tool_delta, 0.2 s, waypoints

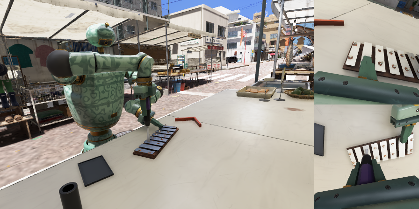R -58 209 686, -1 100 0, 44 0 90, 29. L 1 342 836, 79 47 -39, -43 -1 -90, 0. Base. Camera 374, -1 25 97, 100 5 0

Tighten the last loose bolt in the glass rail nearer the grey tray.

R498501503500499500490 L490500506501496501500 B500500501
